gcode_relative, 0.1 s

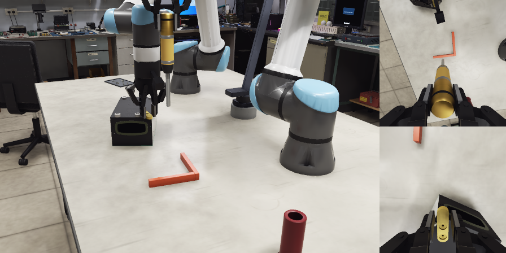R 428 128 124, 0 -1 -100, 100 3 0, 25. L 449 340 401, 0 0 -100, -97 24 0, 30. Camera 755 1112 471, -40 -84 -36, -91 42 1

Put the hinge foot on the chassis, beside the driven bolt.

T1 G91 G1 X0.0 Y0.0 Z2.9
T2 G91 G1 X0.0 Y0.0 Z0.0 A0.0 B0.0 C0.0 S0.3
